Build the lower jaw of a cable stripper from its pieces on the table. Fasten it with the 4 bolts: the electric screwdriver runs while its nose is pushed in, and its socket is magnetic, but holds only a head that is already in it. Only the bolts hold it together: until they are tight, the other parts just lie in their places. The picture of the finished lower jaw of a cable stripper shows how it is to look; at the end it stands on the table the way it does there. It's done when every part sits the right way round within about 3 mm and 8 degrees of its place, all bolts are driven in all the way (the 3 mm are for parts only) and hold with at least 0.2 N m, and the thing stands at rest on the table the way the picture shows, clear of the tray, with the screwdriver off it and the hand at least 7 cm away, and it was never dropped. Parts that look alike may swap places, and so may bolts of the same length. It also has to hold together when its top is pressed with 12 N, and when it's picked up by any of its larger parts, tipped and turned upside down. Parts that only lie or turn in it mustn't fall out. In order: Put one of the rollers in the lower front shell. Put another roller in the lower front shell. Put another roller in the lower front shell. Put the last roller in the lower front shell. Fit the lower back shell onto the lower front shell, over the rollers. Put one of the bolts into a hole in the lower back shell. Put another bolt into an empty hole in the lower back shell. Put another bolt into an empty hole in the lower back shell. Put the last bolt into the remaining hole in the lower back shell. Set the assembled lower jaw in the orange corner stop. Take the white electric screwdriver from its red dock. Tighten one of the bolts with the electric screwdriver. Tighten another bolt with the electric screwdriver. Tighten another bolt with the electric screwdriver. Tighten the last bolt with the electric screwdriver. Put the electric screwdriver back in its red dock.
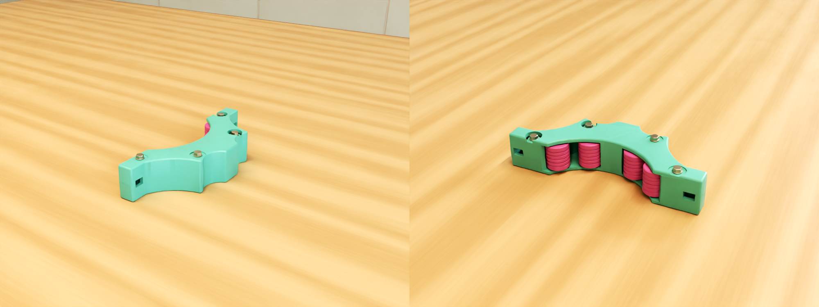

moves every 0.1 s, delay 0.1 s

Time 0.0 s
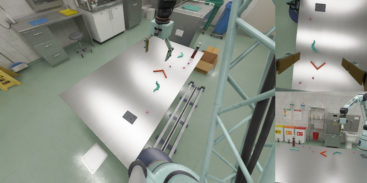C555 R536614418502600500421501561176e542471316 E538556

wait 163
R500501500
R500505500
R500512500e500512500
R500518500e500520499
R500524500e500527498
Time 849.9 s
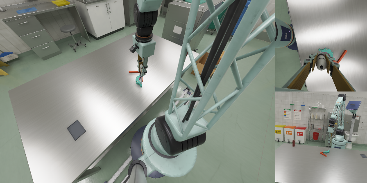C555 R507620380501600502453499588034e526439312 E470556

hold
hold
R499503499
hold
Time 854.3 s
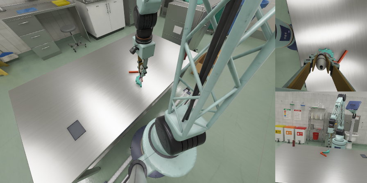C555 R507622380501600502453499588034e525440314 E470556

R500505500
R500506500
hold
hold
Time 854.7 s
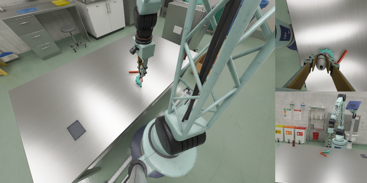C555 R507622380501600502453499588034e525440314 E470556

R500506500
hold
R500506500
hold
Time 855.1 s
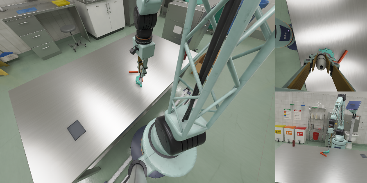C555 R507623380501600502453499588034e525440314 E470556

R500507500
hold
hold
R500506500
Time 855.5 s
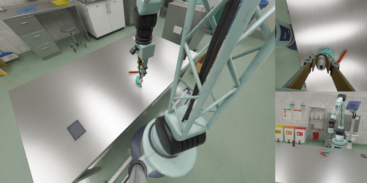C555 R507623380501600502453499588034e525440314 E470556

hold
hold
R500506501
hold
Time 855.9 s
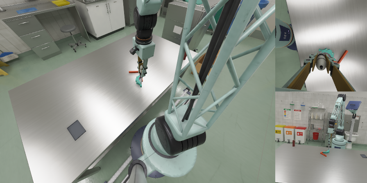C555 R507623380501600502453499588034e525440314 E470556

R500506500
hold
R501507499
hold
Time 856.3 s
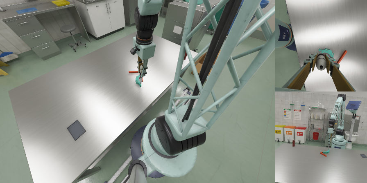C555 R506623380500600503453497588034e525440314 E470556

hold
hold
hold
hold
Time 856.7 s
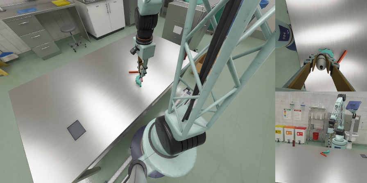C555 R506623380500600503453498588034e525440314 E470556

hold
hold
hold
hold
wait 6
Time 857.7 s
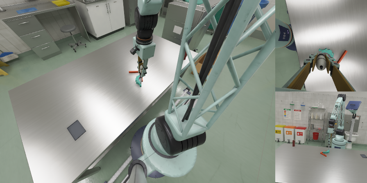C555 R506623380500600503453498588034e525440314 E470556

hold
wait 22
R501506499
R501501499
R501495499499501499500
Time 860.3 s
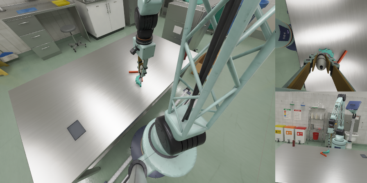C555 R506623380500600503453498588034e525440314 E470556

R498494499499503499500
R494498500500506499500
R491499501500508499500
R489499501501509500500
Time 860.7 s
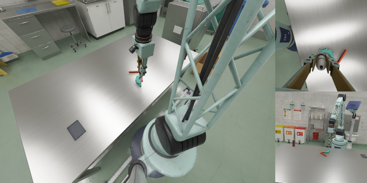C555 R506621380501600502458499591034e525440313 E470556

R487499501500511501500
R486499502500512501500
R483499504500514501500
R482499506500516501500
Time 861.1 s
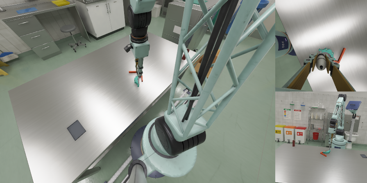C555 R500621380502600502473499596034e522440314 E470556

R481499507500517501500
R481500508501517501500
R482500509501517501500
R482500510501517501500
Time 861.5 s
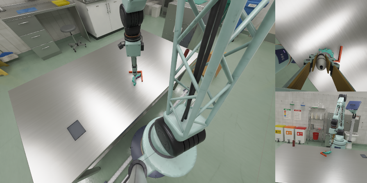C555 R492621383502600501498499600034e518441317 E470556

R483499512501517501500
R483499512500517501500
R485499514500517501500
R486499515501517501500
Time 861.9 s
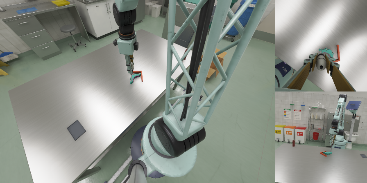C555 R484621388502600501524499597034e514443321 E470556

R487499516501517501500
R488499516501517500500
R489499516501517500500
R490499516501515500500
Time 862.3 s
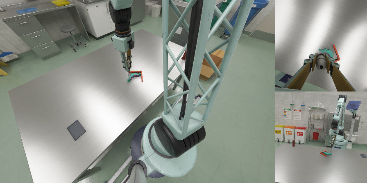C556 R479621395502600500549499587034e510446327 E470556

R493500514501513501500
R494499513501512501500
R496498511501510501500
R496499509501508500500
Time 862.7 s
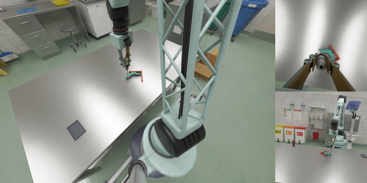C555 R475621401501600499566500575034e508448331 E470556

R497499508501507500500
R498499506501506500500
R504500504500503504500
R510501503500501508500
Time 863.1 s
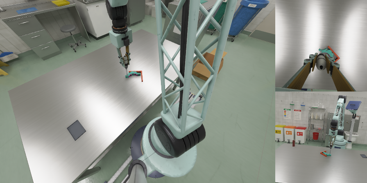C555 R474621405501600500574499567034e507449333 E470556

R516500503499500511500
R518500503499500512500
R519501503499500512500
R520503503499500511500
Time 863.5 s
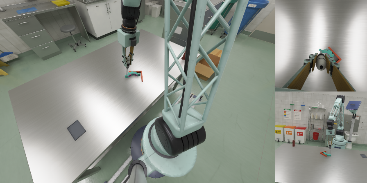C555 R479622406484599497574514566034e516448335 E470556

R519504503499500509500
R517505502498500508500
R515505501499500508500
R512503501499500508500
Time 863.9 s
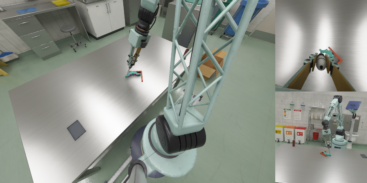C555 R487623407467594494570529566034e526449340 E470556

R508500501
R503498501500500500500
R500495500
R500494500
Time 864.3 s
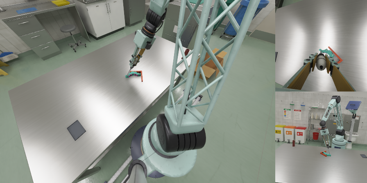C555 R490624407459591493567535566034e531451343 E470556

hold
hold
R500499500
R500498500499500500500
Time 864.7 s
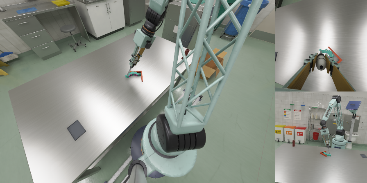C555 R490623407460591494567534566034e530450342 E470556

hold
hold
hold
hold
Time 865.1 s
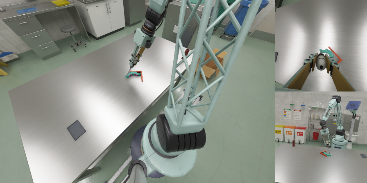C555 R490622407460591493567534566034e530450342 E470556

hold
hold
hold
hold
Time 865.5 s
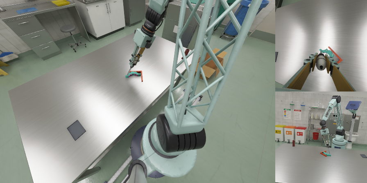C555 R490622407460591493567534565034e530450342 E470556

hold
hold
hold
hold
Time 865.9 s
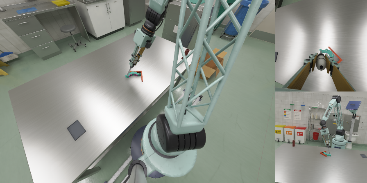C555 R490622407460591493567534566034e530450342 E470556

hold
hold
hold
hold
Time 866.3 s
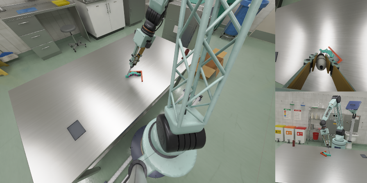C555 R490622407460591493567534566034e530450342 E470556

hold
hold
hold
hold
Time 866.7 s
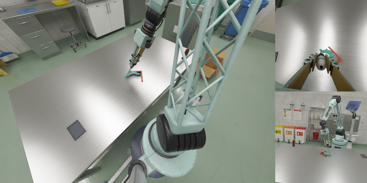C555 R490622407460591493567534566034e530450342 E470556

hold
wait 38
R501498500500499500500
R501495500501497500500
R501493500502495500500
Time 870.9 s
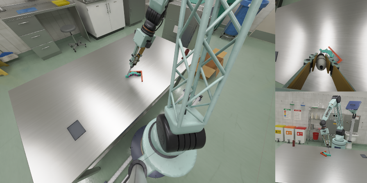C555 R490622407460591493567534566034e530450342 E470556

R500494500502492501500
R500496500503489501500
R501496500503486501500
R502495500504485500500
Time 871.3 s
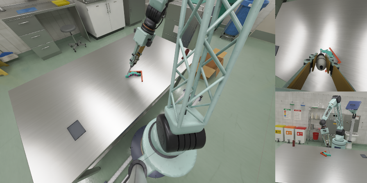C555 R490620407461591491556532576034e530449341 E470556

R502496501504484500500
R502496500505483500500
R502496501505483500500
R503495500505483499500
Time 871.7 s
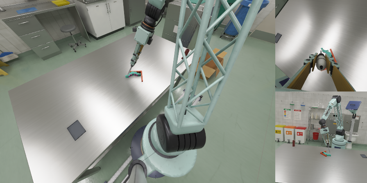C555 R491618407463592488535526590034e530450341 E470556

R503496501504483499500
R504496500504483499500
R504497501504483499500
R504496501505483499500
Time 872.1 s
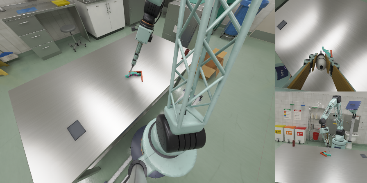C556 R493617408468594485511519598034e529449341 E470556

R503497501505483498500
R504497500505483498500
R504497501505483498500
R504496501504483498500
